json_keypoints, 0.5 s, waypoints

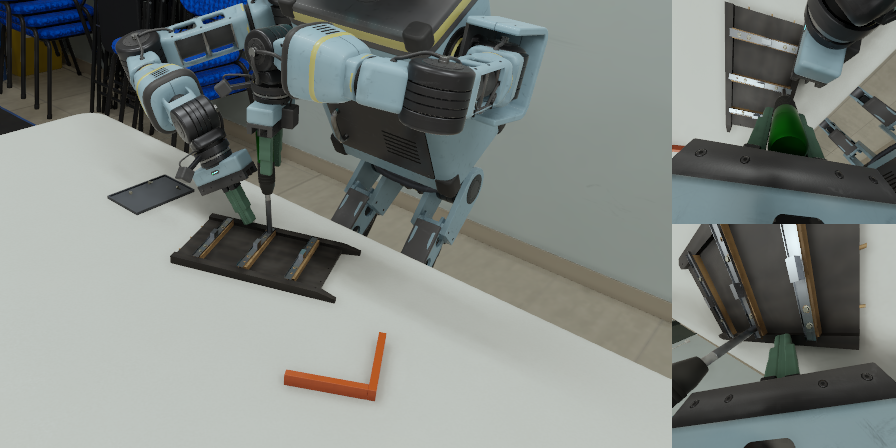R 408 -42 790, -16 51 -84, 28 -80 -54, 0. L 408 13 922, 0 2 -100, -93 -38 -1, 31. Base. Camera 1242 784 1461, -70 -51 -50, -63 77 8
{"right": {"points": [427.4, -103.2, 891.4, 405.7, -33.7, 795.5, 411.2, -49.6, 784.8]}, "left": {"points": [407.8, 9.9, 1042.1, 384.0, 2.9, 922.0, 431.3, 22.2, 922.4]}, "base": [0.0, 0.0, 0.000]}

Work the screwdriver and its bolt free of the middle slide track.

{"right": {"points": [427.5, -101.1, 873.6, 405.7, -33.4, 776.5, 411.2, -49.5, 766.1]}, "left": {"points": [410.3, 10.6, 1040.9, 400.5, 7.8, 920.9, 419.3, 15.4, 920.9]}, "base": [0.0, 0.1, 0.000]}
